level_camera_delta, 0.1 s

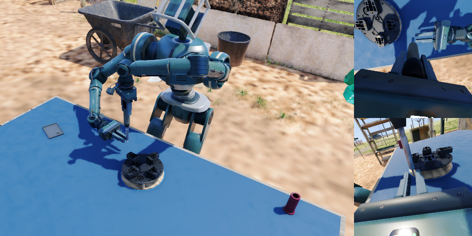R -197 901 1085, 82 8 -56, -56 0 -83, 13. L -178 723 1073, -1 100 0, -60 0 80, 35. Base. Camera 980, 4 57 82, 100 -7 0

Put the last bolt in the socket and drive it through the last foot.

R471500514515502498504 L505488495500500500466 B500500500
